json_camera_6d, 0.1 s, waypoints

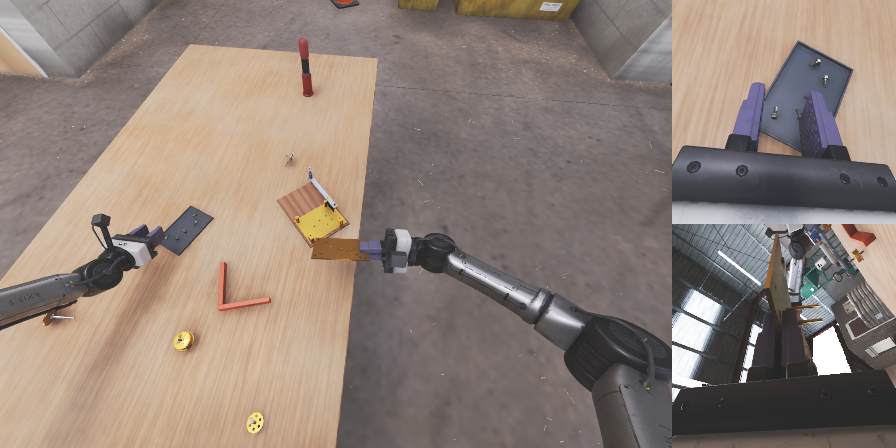R 68 62 634, -100 -4 3, -3 91 42, 3. L -509 25 724, 12 -54 84, 99 12 -7, 34. Base. Head 8 60. Camera 711, 0 -50 -87
{"right": {"position": [0.068, 0.062, 0.634], "rotation": [0.042, -0.421, 0.906, -0.028, 0.906, 0.422], "gripper": 0.003}, "left": {"position": [-0.509, 0.025, 0.724], "rotation": [0.061, -0.836, -0.546, 0.991, 0.116, -0.067], "gripper": 0.034}, "base": [0.000, 0.000, 0.000], "head": [0.145, 1.045]}

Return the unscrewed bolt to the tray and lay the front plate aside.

{"right": {"position": [0.063, 0.091, 0.616], "rotation": [0.023, 0.061, 0.998, -0.060, 0.996, -0.059], "gripper": 0.000}, "left": {"position": [-0.509, 0.025, 0.725], "rotation": [0.062, -0.835, -0.546, 0.991, 0.116, -0.066], "gripper": 0.034}, "base": [0.000, 0.000, 0.000], "head": [0.136, 1.044]}
